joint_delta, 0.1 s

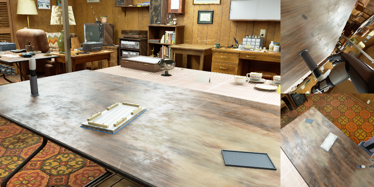R joints 123 -7 44 127 43 86 -122, 440 5 143, 70 -66 -27, 59 75 -29, 81, tips 12 -10 103, 18 89 104, 3 90 105, -11 90 102. Torso joints 730. Base. Camera -271 -1397 438, 77 58 -27, 60 -80 1

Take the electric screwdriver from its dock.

R511486443504387469491500t500500500i500499500m500500500r500500500 B500500500
